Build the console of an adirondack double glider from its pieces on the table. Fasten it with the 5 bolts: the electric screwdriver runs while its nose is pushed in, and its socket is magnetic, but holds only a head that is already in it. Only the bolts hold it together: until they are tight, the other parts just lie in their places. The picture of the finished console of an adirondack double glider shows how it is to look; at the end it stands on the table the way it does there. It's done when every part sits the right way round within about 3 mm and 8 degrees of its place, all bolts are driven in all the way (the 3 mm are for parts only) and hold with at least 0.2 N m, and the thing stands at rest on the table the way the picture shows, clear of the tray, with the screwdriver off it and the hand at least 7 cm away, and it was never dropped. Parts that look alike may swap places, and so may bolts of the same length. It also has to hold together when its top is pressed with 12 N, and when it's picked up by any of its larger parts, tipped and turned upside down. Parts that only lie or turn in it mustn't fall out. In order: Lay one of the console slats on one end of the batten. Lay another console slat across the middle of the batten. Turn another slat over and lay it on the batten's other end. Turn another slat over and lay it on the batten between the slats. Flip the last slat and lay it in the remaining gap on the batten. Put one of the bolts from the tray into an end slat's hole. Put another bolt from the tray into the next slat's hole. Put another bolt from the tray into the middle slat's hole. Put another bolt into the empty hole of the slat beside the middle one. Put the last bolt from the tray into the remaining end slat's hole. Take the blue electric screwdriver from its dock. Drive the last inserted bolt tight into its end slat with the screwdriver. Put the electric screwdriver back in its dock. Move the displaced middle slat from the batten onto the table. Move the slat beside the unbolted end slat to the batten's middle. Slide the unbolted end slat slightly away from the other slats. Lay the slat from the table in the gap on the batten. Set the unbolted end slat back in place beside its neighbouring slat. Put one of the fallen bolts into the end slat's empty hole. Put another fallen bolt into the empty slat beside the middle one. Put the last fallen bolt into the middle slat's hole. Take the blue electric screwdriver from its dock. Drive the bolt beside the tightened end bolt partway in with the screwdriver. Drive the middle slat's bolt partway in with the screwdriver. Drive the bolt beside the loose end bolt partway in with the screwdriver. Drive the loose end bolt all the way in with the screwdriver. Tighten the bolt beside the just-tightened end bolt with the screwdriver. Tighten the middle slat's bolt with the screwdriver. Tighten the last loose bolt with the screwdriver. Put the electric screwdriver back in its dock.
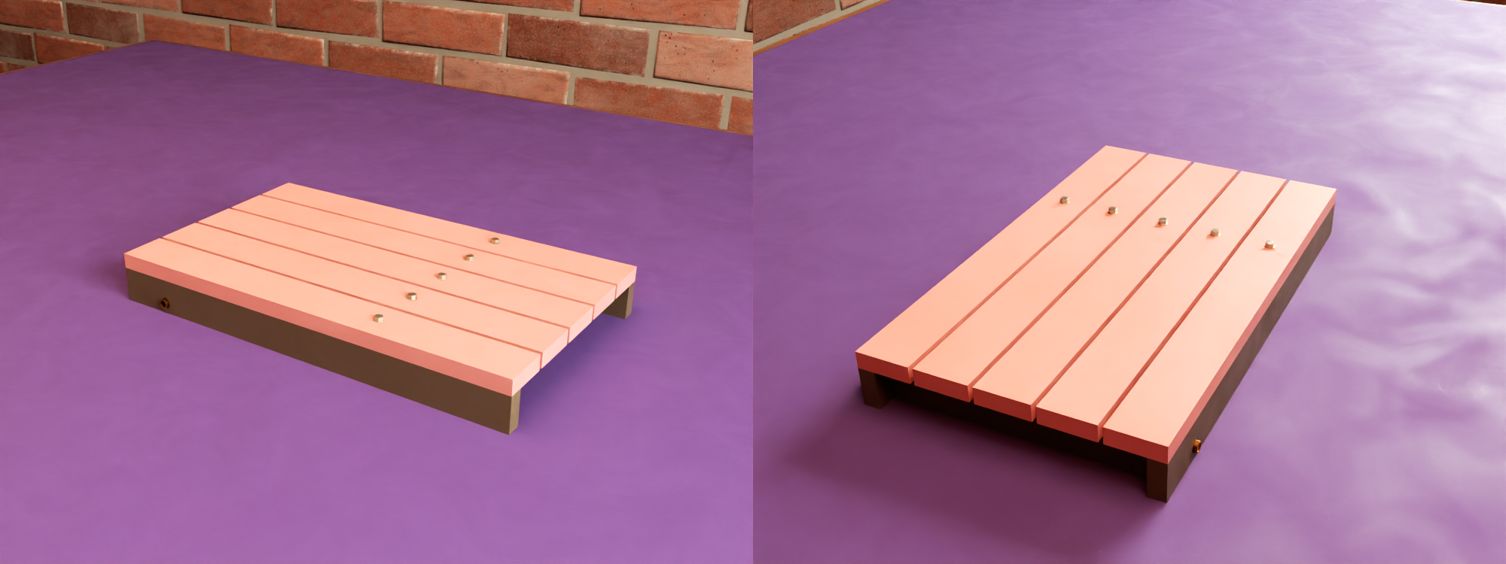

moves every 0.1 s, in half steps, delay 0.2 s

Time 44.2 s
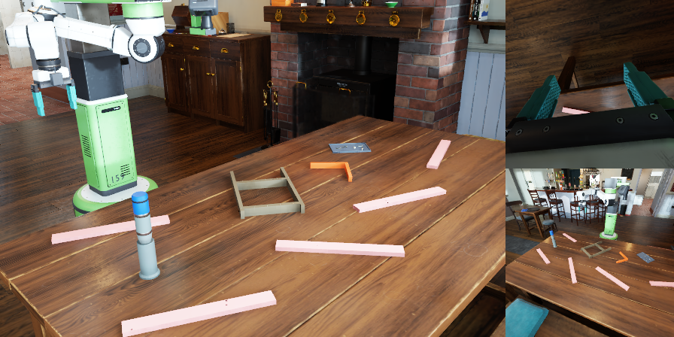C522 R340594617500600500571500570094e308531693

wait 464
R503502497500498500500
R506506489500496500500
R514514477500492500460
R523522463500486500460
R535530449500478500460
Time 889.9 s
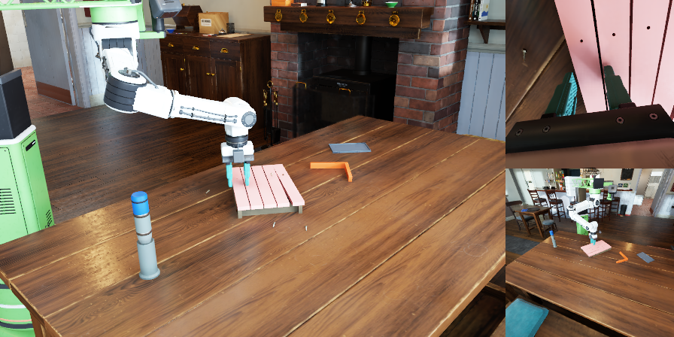C522 R481650592499600500599501512042e412566554

hold
hold
hold
hold
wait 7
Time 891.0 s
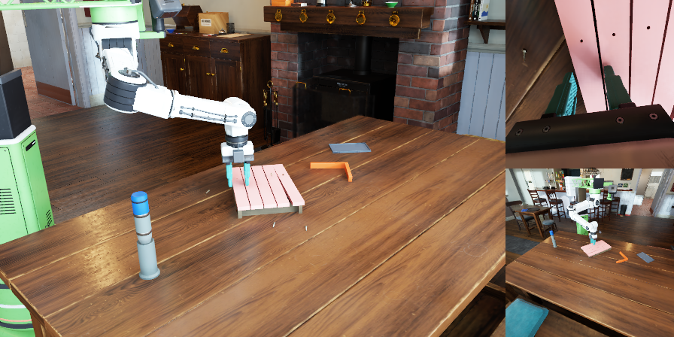C522 R481650592499600500599501512042e412566554

hold
hold
hold
hold
hold
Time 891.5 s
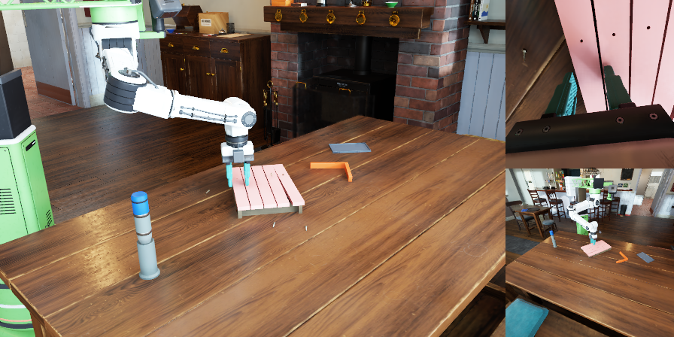C522 R481650592499600500599501512042e412566554

hold
hold
hold
hold
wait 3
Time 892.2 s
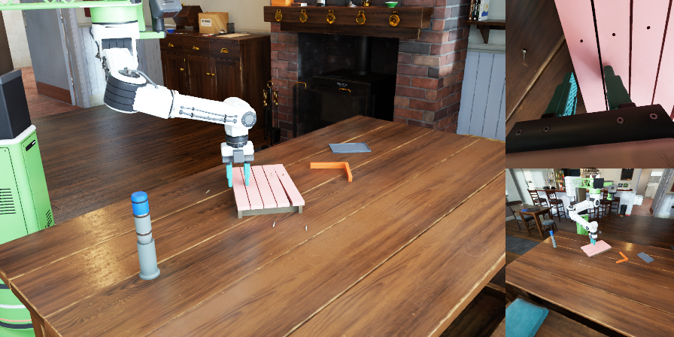C522 R481650592499600500599501512042e412566554

hold
hold
hold
hold
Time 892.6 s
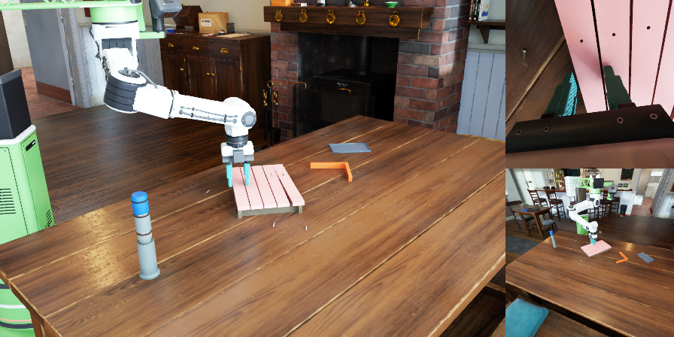C522 R481650592499600500599501512042e412566554

hold
hold
hold
hold
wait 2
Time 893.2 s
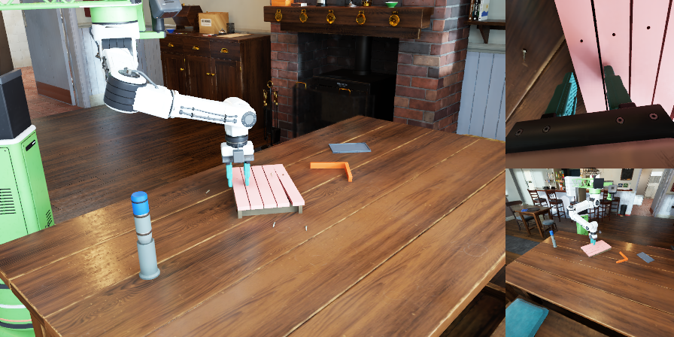C522 R481650592499600500599501512042e412566554

hold
hold
hold
hold
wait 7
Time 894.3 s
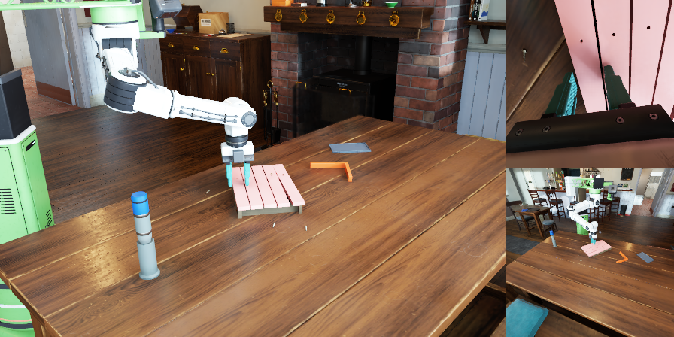C522 R481650592499600500599501512042e412566554

hold
hold
hold
hold
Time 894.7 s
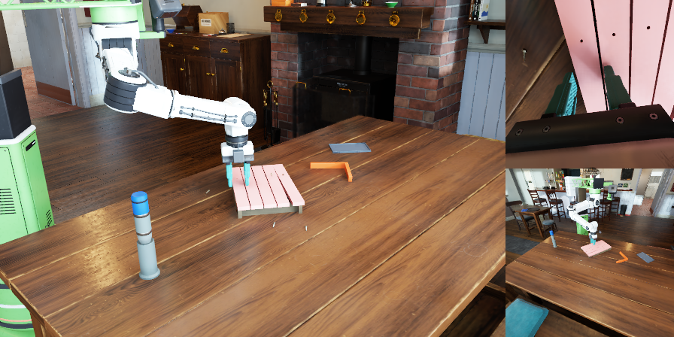C522 R481650592499600500599501512042e412566554

hold
hold
hold
hold
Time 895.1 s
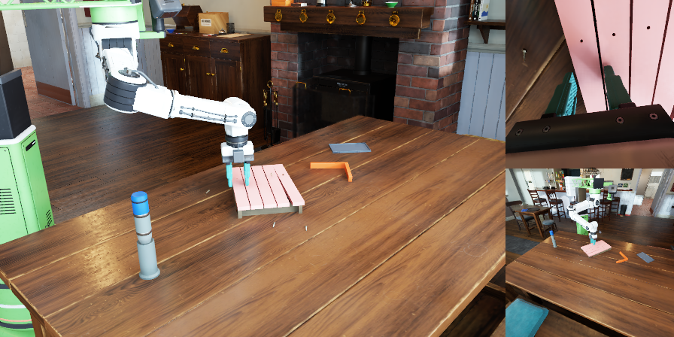C522 R481650592499600500599501512042e412566554

hold
hold
hold
hold
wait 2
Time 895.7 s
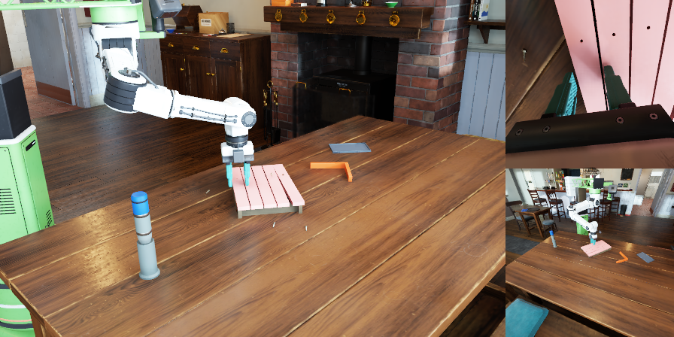C522 R481650592499600500599501512042e412566554

hold
hold
hold
hold
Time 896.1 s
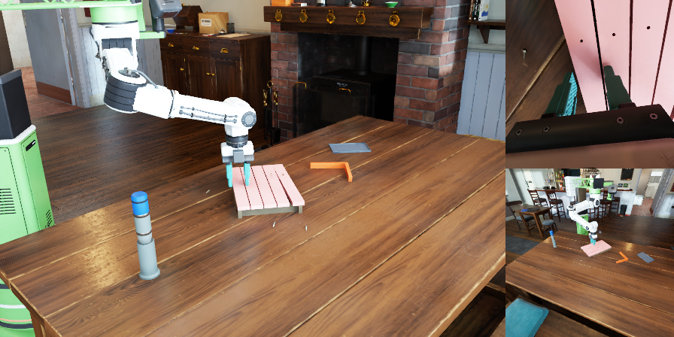C522 R481650592499600500599501512042e412566554

hold
hold
hold
hold
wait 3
